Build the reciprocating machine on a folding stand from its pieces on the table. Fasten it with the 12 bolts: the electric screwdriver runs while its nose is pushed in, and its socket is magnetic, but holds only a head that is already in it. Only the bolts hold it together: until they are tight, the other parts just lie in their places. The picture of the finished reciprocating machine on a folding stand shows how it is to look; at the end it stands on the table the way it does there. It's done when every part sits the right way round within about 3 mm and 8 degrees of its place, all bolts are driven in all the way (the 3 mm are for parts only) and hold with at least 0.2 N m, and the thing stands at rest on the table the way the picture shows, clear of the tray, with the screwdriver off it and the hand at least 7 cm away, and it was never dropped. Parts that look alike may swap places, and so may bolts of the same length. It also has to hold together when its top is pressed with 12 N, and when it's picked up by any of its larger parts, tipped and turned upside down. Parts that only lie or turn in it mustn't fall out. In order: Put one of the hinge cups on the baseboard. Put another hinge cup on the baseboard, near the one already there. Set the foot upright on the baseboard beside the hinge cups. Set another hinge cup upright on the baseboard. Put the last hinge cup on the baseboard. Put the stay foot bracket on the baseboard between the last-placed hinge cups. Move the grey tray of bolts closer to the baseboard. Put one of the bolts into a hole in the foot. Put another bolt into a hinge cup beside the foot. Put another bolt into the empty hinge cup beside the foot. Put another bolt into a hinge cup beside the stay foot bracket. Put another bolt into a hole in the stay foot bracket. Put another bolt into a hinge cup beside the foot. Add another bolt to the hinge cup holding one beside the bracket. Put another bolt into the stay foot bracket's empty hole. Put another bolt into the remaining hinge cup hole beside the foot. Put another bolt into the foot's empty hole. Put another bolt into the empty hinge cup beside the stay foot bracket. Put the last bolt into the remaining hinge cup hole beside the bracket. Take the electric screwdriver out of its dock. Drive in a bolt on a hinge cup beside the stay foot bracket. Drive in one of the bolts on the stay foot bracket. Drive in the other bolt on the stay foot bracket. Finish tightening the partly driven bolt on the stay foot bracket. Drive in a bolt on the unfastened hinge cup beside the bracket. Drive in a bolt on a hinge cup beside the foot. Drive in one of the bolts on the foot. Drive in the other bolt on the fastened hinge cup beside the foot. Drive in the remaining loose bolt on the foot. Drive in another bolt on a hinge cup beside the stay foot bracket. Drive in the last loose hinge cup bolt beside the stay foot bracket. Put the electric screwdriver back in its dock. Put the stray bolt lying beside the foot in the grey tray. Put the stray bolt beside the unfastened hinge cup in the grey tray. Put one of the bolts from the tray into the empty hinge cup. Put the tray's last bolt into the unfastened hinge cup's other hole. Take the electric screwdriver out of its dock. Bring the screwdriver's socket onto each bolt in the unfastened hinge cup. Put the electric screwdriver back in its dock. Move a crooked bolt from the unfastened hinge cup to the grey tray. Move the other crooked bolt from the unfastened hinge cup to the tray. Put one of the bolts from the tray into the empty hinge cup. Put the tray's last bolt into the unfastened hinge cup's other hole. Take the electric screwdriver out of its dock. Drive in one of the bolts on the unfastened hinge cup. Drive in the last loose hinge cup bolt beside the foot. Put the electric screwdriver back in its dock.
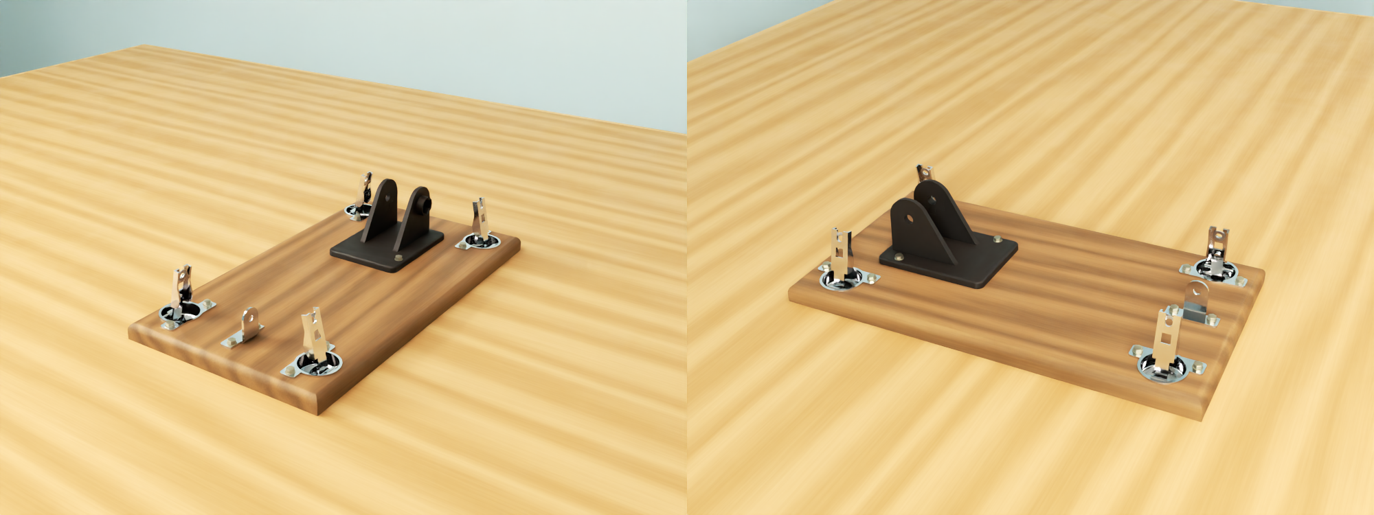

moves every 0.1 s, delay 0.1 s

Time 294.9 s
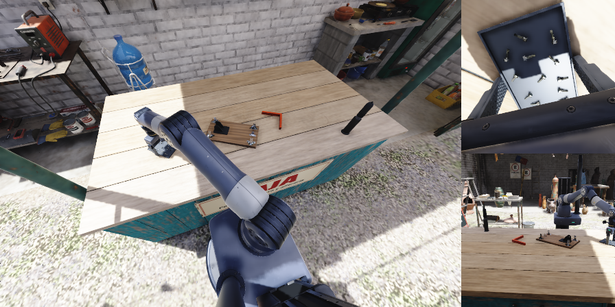C556 R404677381500600500458500409097e462585330

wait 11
R501498499
R502493498
R505488497
R511482496501501501500
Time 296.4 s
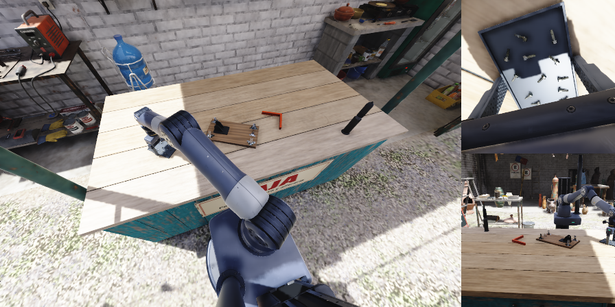C555 R406676378501600499458500409096e464584327

R519476495
R527477493500503500500
R532482492500505500500
R536486491500506500500
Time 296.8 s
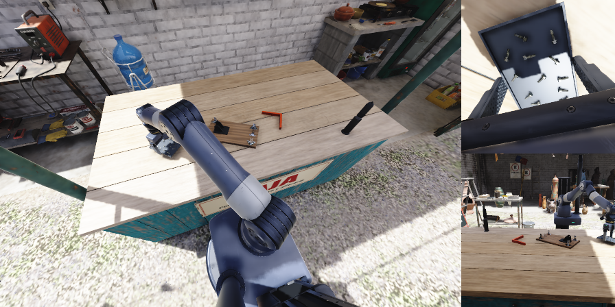C555 R413669376500600500456500410096e469572325

R537487490500507500500
R537490490500507500500
R538491490500507500500
R537492489499508500500
